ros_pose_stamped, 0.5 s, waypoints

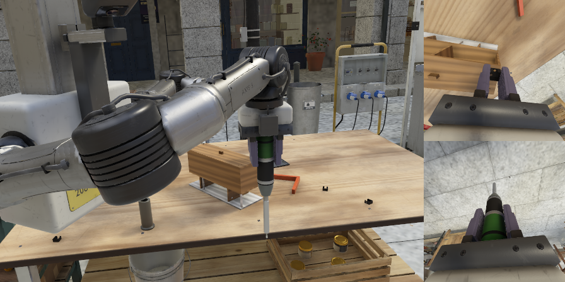R 468 53 384, 0 -1 -100, 88 47 0, 33. L 267 594 221, 6 12 -99, 91 -42 0, 18. Base. Camera 664 -569 629, -42 85 -30, 90 43 -6
right_pose: {position: {x: 0.4684, y: 0.0529, z: 0.3839}, orientation: {x: 0.516, y: 0.857, z: -0.002, w: 0.004}}
right_gripper: {position: 0.0332}
left_pose: {position: {x: 0.2667, y: 0.5939, z: 0.2213}, orientation: {x: -0.841, y: -0.536, z: -0.058, w: 0.035}}
left_gripper: {position: 0.0182}
base: {forward: 0.0000, left: 0.0000, turn_left: 0.000}

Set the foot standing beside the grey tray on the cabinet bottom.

right_pose: {position: {x: 0.4683, y: 0.0529, z: 0.3846}, orientation: {x: 0.517, y: 0.856, z: -0.003, w: 0.004}}
right_gripper: {position: 0.0005}
left_pose: {position: {x: 0.2593, y: 0.5707, z: 0.1863}, orientation: {x: -0.840, y: -0.539, z: -0.055, w: 0.033}}
left_gripper: {position: 0.0003}
